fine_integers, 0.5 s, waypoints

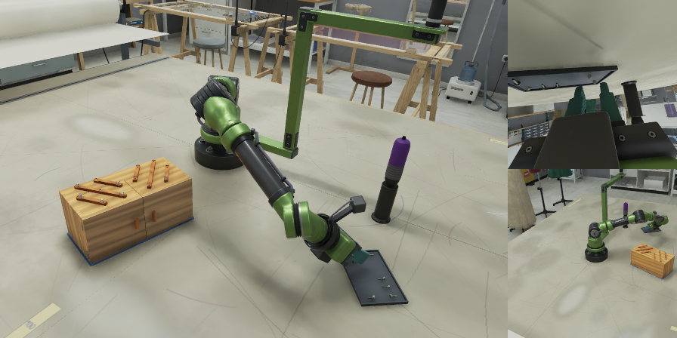R 221 506 797, -66 41 -63, -52 -85 0, 25. Camera 879 607 1348, -75 -42 -51, -52 85 6
22102,50641,79671,-25413,7161,12167,2508

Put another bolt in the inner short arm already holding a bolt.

22500,50445,79564,-23706,6678,14471,2508
